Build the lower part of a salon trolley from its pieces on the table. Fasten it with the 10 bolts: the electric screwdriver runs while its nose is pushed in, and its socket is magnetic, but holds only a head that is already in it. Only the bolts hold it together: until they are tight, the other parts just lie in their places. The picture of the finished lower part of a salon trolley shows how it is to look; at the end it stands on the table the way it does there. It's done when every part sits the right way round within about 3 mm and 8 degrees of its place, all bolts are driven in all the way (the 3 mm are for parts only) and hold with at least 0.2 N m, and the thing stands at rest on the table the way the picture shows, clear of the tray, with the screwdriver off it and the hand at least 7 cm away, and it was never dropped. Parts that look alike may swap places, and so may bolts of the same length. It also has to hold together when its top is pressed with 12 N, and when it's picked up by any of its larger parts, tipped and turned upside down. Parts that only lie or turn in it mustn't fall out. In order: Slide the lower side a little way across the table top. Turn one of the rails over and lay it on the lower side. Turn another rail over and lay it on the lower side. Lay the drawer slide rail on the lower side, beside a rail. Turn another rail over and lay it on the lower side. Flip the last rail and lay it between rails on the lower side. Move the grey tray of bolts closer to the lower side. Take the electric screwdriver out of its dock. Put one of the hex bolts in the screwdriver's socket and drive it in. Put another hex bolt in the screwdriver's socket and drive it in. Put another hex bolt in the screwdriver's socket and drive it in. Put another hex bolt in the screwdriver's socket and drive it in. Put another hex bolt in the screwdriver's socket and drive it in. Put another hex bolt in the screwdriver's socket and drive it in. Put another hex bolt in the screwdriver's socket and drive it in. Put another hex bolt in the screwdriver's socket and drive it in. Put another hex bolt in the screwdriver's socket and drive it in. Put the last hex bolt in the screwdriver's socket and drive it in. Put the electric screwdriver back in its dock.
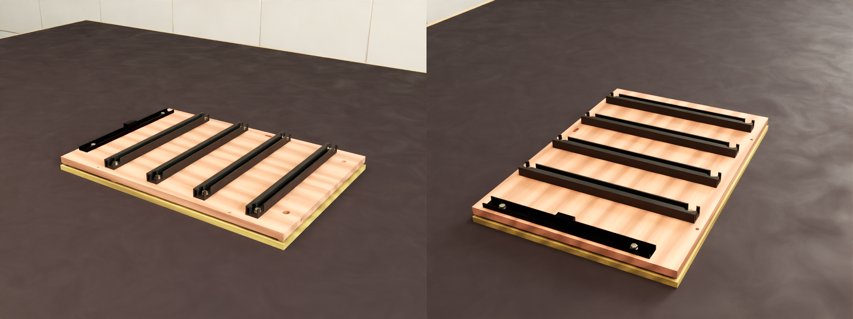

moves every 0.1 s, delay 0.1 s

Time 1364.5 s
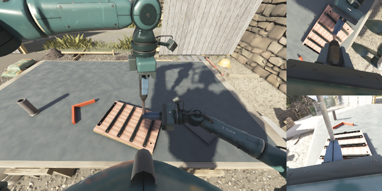C543 R496599325402514514515502599001e606587267 L497562325500600500515500401030e424509306 E500543

hold
hold
hold
hold
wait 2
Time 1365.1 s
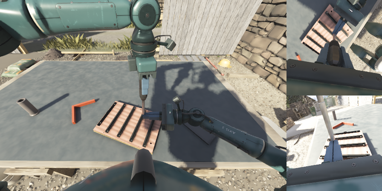C543 R496599325402514514515502599001e606587267 L497562325500600500519500402030e423509306 E500543

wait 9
R499500500500500500514
R499500500500500500509
hold
R500500500
hold
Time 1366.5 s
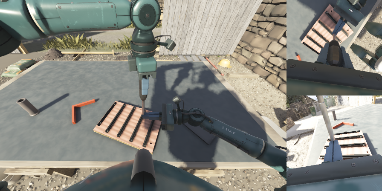C543 R496599325402514514515502599001e606587267 L496562325500600500519500402030e424509306 E500543

hold
hold
hold
L500499500500500501500
Le502496499
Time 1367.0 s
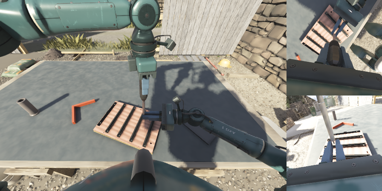C543 R496599325402514514515502599009e606587267 L497562325501600500518500402030e423509306 E500543

hold
R501500499
R503500499
R509499499 L500498499
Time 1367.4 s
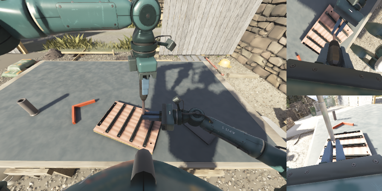C543 R496599325402514514515502599009e606587267 L497562325500600500519500402030e424509306 E500543

R518497498 L500498500
R529495497 L500497501
R538494496 L500499505
R546493497 L501504512
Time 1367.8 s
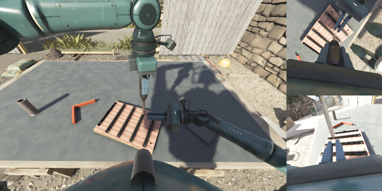C543 R503598324402514515515502599009e610585263 L497562325500600500518500402030e424509306 E500543

R549493497 L502511520
R546494497 L503519530
R538495498 L503524536
R526496499e511485491 L503527537e515517508
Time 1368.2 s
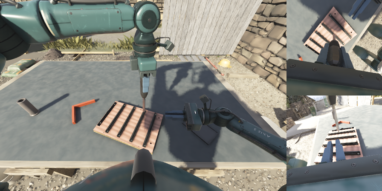C543 R522595322402514515515501599009e618578253 L497566333500600500518500402030e426512308 E500543

R516497499 L503528534
L503527527
L502524518
L501519509
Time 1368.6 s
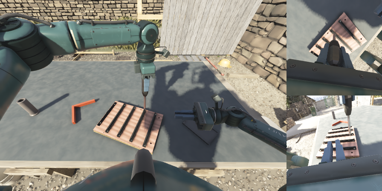C543 R530594322402514515515501599009e622573250 L499578346500600499518499402030e433520311 E500543

L500514503
L500508500
L500503500
L500500500
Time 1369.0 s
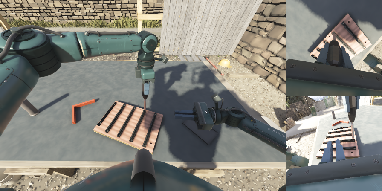C543 R530594322402514515515501599009e622573250 L499584349500600500518500402030e434524312 E500543

hold
hold
hold
hold
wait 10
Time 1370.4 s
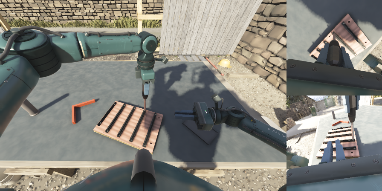C543 R530594322402514515515501599009e622573250 L499584349500600500518500402030e434524312 E500543

hold
hold
hold
hold
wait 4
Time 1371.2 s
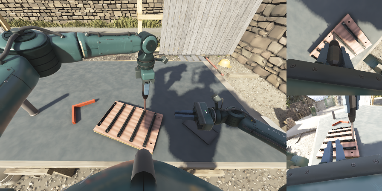C543 R530594322402514515515501599009e622573250 L499584349500600500518500402030e434524312 E500543

hold
hold
hold
hold
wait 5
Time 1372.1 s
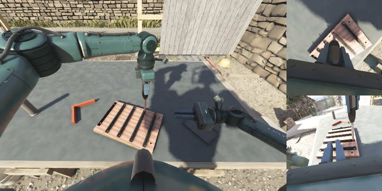C543 R530594322402514515515501599009e622573250 L499584349500600500518500402030e434524312 E500543

hold
hold
hold
hold
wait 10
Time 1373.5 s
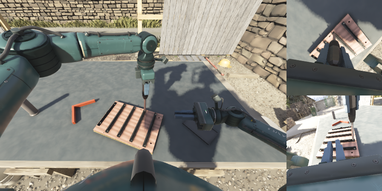C543 R530594322402514515515501599009e622573250 L499584349500600500518500402030e434524312 E500543

hold
hold
hold
hold
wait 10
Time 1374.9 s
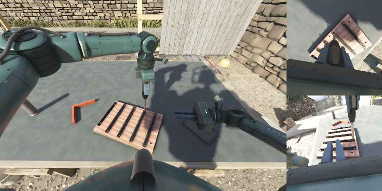C543 R530594322402514515515501599009e622573250 L499584349500600500518500402030e434524312 E500543

hold
hold
hold
hold
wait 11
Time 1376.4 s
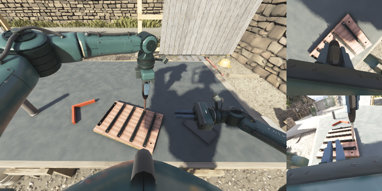C543 R530594322402514515515501599009e622573250 L499584349500600500518500402030e434524312 E500543

L500500500
L501501501
L501502501
L501503500e501498500
L500503499
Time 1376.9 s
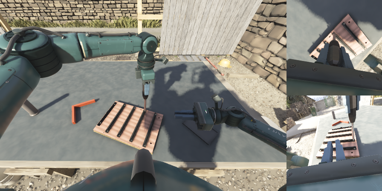C543 R530594322402514515515501599009e622573250 L499585349500600500518500402030e434525312 E500543

L500502499
L500501500
hold
L500499500
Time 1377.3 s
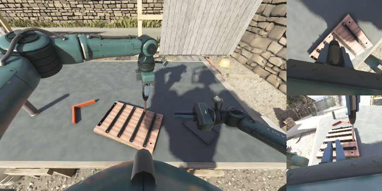C543 R530595322402514515515501599009e621574250 L499587349500600500518500402030e434525312 E500543

hold
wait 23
R500500500500500499497
R496502500500500497500 L500501500
R491505499499500495500 L500503500
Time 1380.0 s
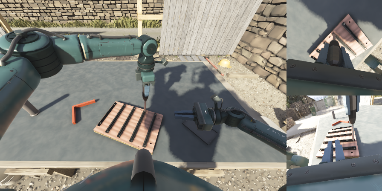C543 R530595322402515515515501599003e621574250 L499587349500600500518500402030e434525312 E500543

R481510498498500491500 L500504500
R472514498498500486500 L500504500
R464518497498500482500 L500505500
R459521497497500479500 L500506500
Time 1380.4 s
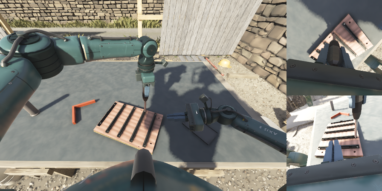C543 R519601321407534513515501599002e620573259 L499588349500600500518500402030e434526312 E500543

R457522497497500478500
R459522498497500478500 L500505500
R464522498498500480500
R469522499498501482500
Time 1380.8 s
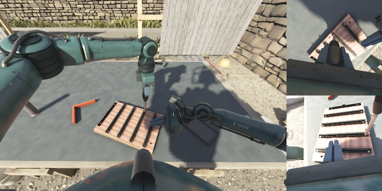C543 R503609320419558511514501599002e613572273 L499588349500600500518500402030e434526312 E500543

R478523499499501487500
R486523500499501492500
R494521500 L500505500
R498518500
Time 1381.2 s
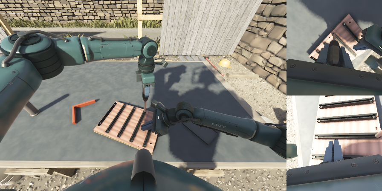C543 R495618319430570510515500599002e602576283 L499589349500600500519500402030e434526312 E500543

R500513500
R500508501
R500505500500500499500
hold
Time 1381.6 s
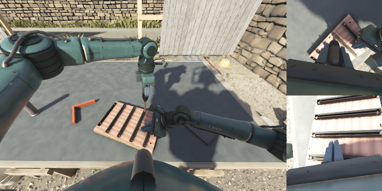C543 R494622320430570511515500599002e601578283 L499589349500600500518500402030e434526313 E500543

R501506500
L500505500
hold
hold
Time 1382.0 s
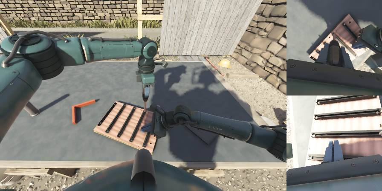C543 R494622320430570511515500599002e601578283 L499589349500600500518500402030e434526313 E500543

hold
hold
hold
hold
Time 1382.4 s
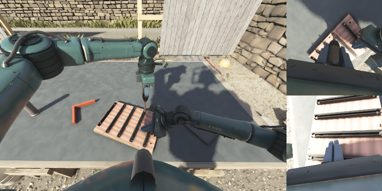C543 R494622320429570511515500599002e601578283 L499589349500600500518500402030e434526313 E500543

hold
hold
L500505500
hold
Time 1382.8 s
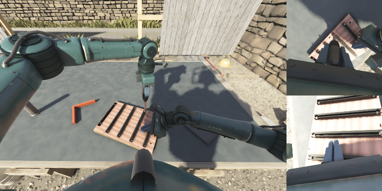C543 R494622320429570511515500599002e601578283 L499589349500600500518500402030e434526313 E500543

hold
hold
hold
L500505501
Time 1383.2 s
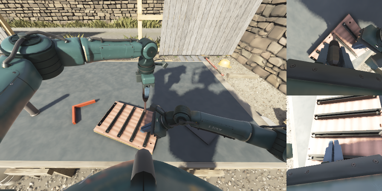C543 R494622320429570511515500599002e601578283 L499589349500600500518500402030e434526313 E500543

hold
hold
hold
hold
